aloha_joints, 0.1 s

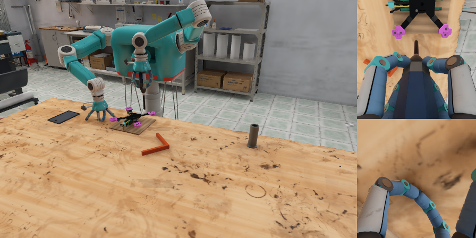R joints 75 31 -91 89 -100 67 60, 435 -84 1, -1 3 -100, -96 -27 0, 0, tips 0 -5 111, 94 0 110, 0 6 110, -93 0 111. L joints 118 57 -110 111 -65 66 -73, 418 182 239, 0 0 -100, -74 -67 0, 27, tips 0 20 122, 20 0 122, 0 -20 122, -20 0 122. Torso joints 426. Base. Camera 1450 790 635, -83 -34 -44, -38 93 0
[2.053, 0.994, -1.913, 1.942, -1.131, 1.146, -1.267, 0.21, 0.000, 0.020, 0.122, 0.020, 0.000, 0.122, 0.000, -0.020, 0.122, -0.020, 0.000, 0.122, 1.318, 0.533, -1.587, 1.556, -1.752, 1.161, 1.049, 0.00, 0.000, -0.005, 0.111, 0.094, 0.000, 0.110, 0.000, 0.006, 0.110, -0.093, 0.000, 0.111, 0.426, 0.000, 0.000, 0.000]

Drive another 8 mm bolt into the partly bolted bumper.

[2.056, 0.995, -1.911, 1.943, -1.128, 1.149, -1.267, 0.10, 0.000, -0.005, 0.106, -0.015, -0.003, 0.096, 0.000, 0.017, 0.094, 0.015, -0.003, 0.095, 1.333, 0.547, -1.577, 1.579, -1.740, 1.177, 1.056, 0.00, 0.000, 0.000, 0.106, 0.089, 0.000, 0.114, 0.000, -0.004, 0.104, -0.089, 0.000, 0.115, 0.426, 0.000, 0.000, 0.000]
